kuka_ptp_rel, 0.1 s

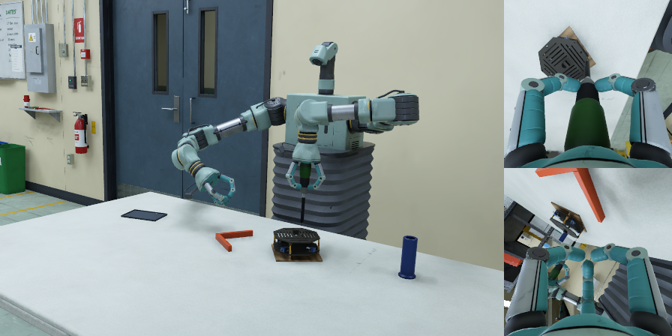R joints 60 47 -70 90 -77 68 -9, 504 -109 117, -5 84 -54, -98 -15 -13, 11, tips 0 -13 132, 11 7 133, -12 7 132. L joints 102 38 -101 110 -113 99 -107, 466 165 194, 0 -2 -100, -84 -54 1, 23, tips 0 19 132, 17 -10 132, -17 -10 132. Torso joints 335. Base. Camera 1805 904 538, -80 -57 -18, -58 81 3

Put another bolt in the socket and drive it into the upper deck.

R: PTP_REL {A1 2.41, A2 0.96, A3 -2.18, A4 -0.81, A5 -2.68, A6 2.90, A7 1.97}
R: GRIP(10.8)
L: GRIP(8.3)
